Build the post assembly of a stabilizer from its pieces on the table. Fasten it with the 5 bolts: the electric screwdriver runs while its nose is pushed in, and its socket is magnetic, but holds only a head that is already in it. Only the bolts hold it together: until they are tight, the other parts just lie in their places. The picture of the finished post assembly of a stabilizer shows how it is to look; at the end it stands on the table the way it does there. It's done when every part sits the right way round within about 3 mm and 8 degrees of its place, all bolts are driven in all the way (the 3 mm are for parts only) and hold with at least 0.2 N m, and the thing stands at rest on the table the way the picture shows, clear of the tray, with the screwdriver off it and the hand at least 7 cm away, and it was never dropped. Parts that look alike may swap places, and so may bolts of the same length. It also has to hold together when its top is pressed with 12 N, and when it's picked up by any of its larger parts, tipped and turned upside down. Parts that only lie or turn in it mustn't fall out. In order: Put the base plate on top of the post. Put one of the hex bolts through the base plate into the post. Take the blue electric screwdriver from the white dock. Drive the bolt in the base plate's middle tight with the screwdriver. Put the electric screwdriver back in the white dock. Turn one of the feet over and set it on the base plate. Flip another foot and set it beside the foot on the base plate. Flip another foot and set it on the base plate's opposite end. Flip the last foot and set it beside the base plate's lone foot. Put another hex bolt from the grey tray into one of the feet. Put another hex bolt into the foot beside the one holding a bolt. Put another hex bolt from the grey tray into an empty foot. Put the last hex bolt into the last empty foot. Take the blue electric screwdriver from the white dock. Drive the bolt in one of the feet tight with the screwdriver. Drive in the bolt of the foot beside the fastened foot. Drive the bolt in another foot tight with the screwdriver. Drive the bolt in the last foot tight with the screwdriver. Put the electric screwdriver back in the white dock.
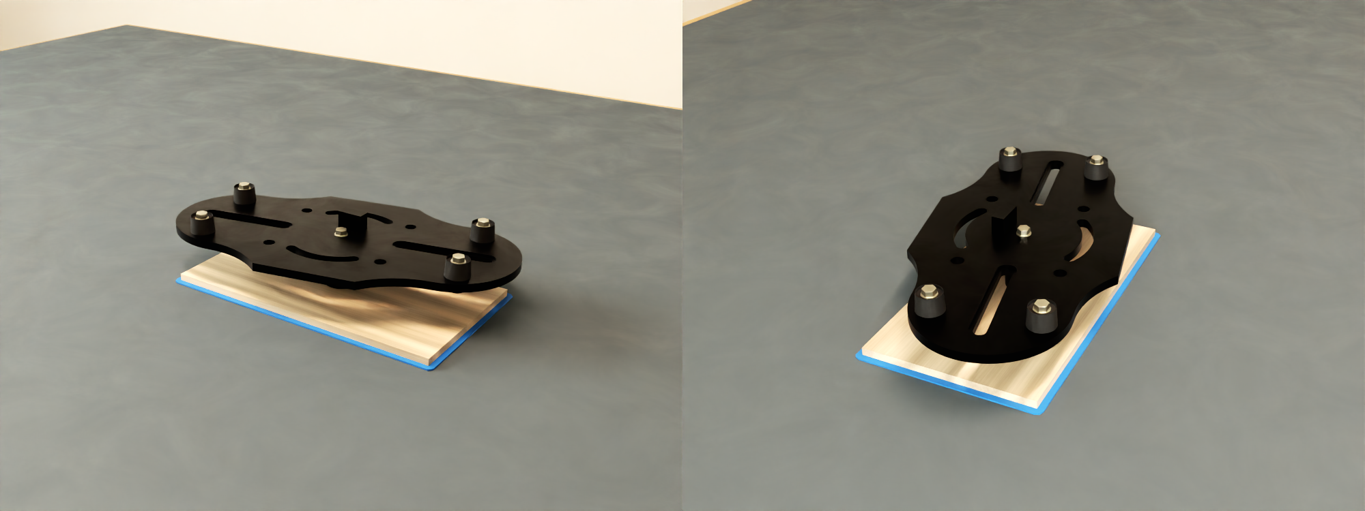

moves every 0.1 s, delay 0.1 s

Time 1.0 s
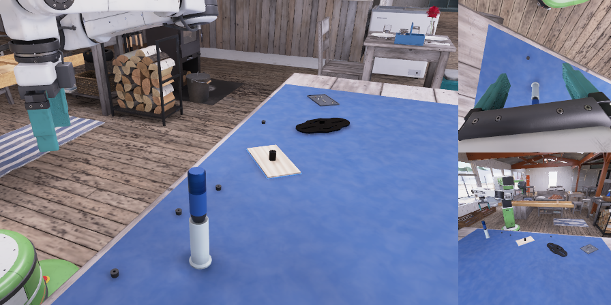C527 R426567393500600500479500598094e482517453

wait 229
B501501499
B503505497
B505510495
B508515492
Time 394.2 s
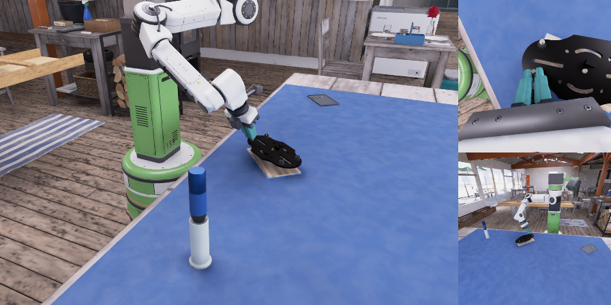C527 R520626523535584541576501435008e440539542

R499501499513500489500
R499502499512500489500
R499502500511500490500
R500502500508500493500
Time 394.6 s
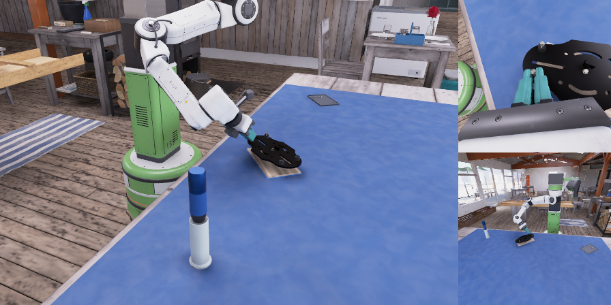C527 R520627523548568555576500435008e439550544

R500502500505500496500
R500502500
hold
hold
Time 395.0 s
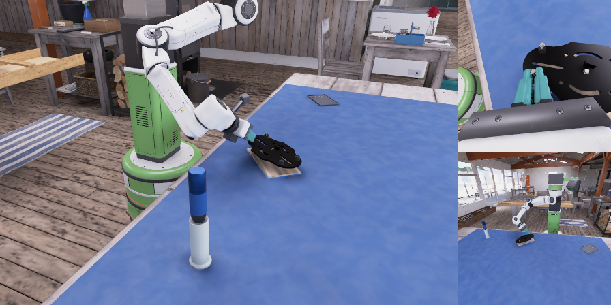C527 R520627523551562560576500435008e441556544

hold
hold
Re500511506
hold
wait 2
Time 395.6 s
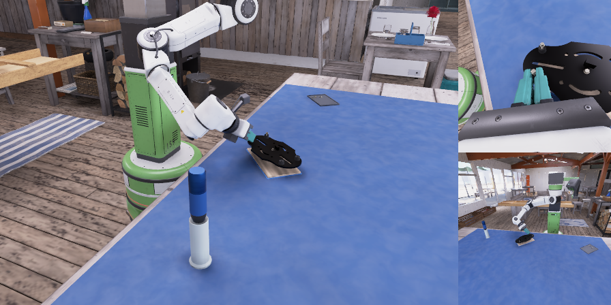C527 R520627523551562560576500435008e441558546

hold
hold
R500501500500500500514
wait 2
R500501500499500501500
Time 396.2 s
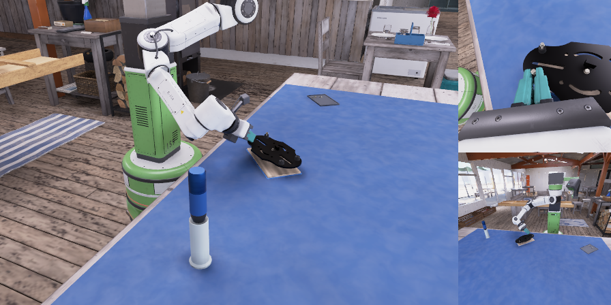C527 R520627523551561560576500435009e441559546

hold
hold
hold
hold
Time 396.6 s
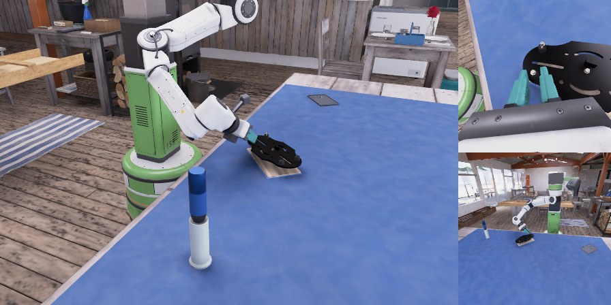C527 R520628523551562559576500435022e441558546

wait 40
R500499500
R500498500
R501496501
R501492501
R503487501500500500493
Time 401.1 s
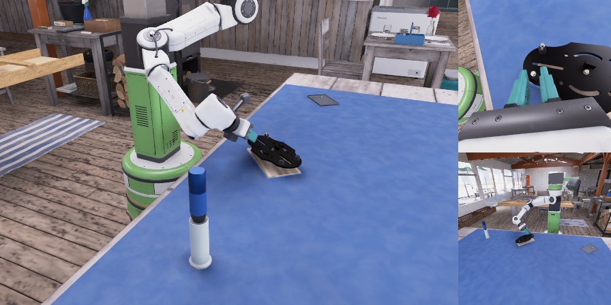C527 R520627523551562559576500435022e440558546

R506480501499501501500
R511473502498501501500
R515467504497502502500
R521464506497503503500
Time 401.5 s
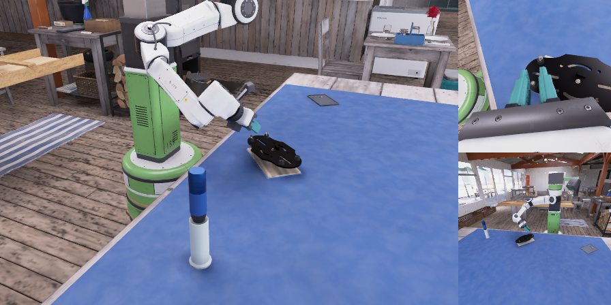C527 R524618524551564558575500434015e439553546

R527464509495504505500
R533465512494504506500
R537468515494505506500
R541471517493505507500e515463480
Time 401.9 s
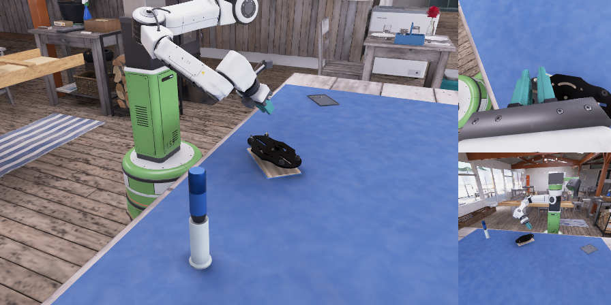C527 R536603528548572550571501430015e439542543

R543474520493506507500
R545477523493506507500
R544480525493506507500
R543484528494506508500
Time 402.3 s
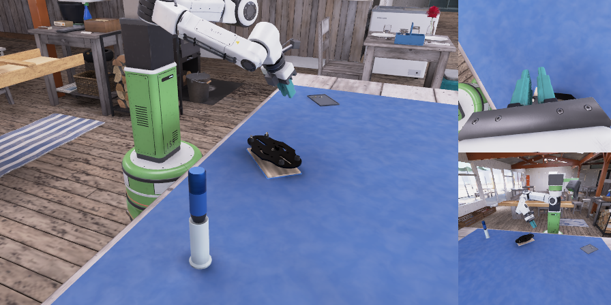C527 R554593536543582538565501424015e448526534

R542486531494506508500
R542488534494505508500e563455474
R541490536494505508500e567470475
R540492537494506508500e571485477
